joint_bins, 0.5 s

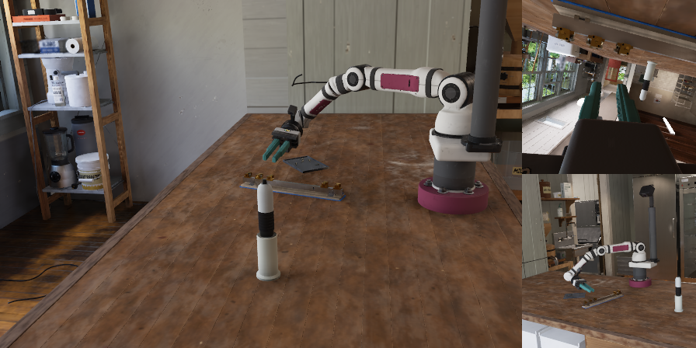R joints 37 83 46 24 120 -2, 492 -95 86, 24 94 -25, -97 22 -13, 18. Camera 206 1356 516, 20 -93 -31, -98 -20 -4

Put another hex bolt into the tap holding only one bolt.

133 114 121 92 109 98 58
